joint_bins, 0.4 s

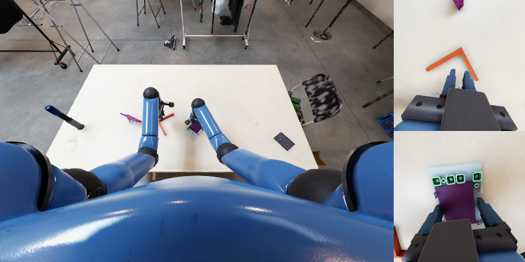R joints -24 26 65 0 -90 61, 550 -8 16, 1 0 -100, -60 -80 0, 84. L joints 2 21 86 0 -103 79, 572 233 88, 7 1 -100, 99 -16 7, 20. Torso joints 676. Base. Head 0 63. Camera 92 -1 822, 45 0 -89, 0 -100 0

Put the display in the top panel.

128 127 137 128 121 128 229 128 127 129 128 128 128 54 128 128 128 128 128 128
